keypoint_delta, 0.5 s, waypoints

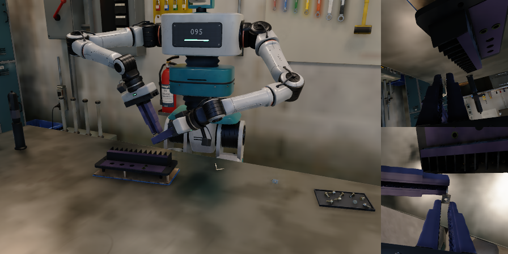R -124 365 1145, 40 92 -4, -81 37 45, 13. L -120 389 1108, -75 52 41, -53 -10 -84, 8. Base. Camera 495, 0 29 96, 100 0 0

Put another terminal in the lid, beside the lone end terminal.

R495499497483509508502499496 L537480486486500473526518520 B500500500
